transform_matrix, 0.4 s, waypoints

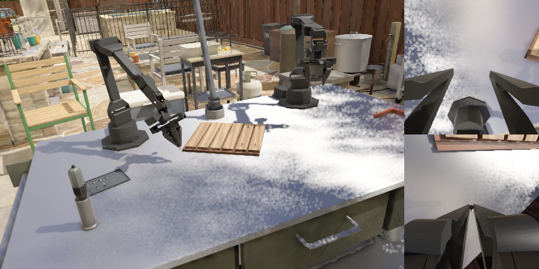R 362 -300 69, 49 20 -85, 50 73 46, 6. L 326 351 191, 8 -4 -100, -42 -91 0, 54. Camera 1384 -551 574, -86 29 -41, 35 93 -8
right matrix: -0.712 0.501 0.492 0.362 0.653 0.730 0.201 -0.300 -0.258 0.465 -0.847 0.069; gripper: 0.006
left matrix: 0.903 -0.422 0.082 0.326 -0.421 -0.906 -0.037 0.351 0.090 -0.002 -0.996 0.191; gripper: 0.054

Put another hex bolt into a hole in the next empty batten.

right matrix: -0.647 0.724 0.239 0.306 0.734 0.509 0.449 -0.156 0.204 0.466 -0.861 0.073; gripper: 0.002
left matrix: 0.903 -0.422 0.080 0.326 -0.420 -0.907 -0.036 0.351 0.088 -0.001 -0.996 0.191
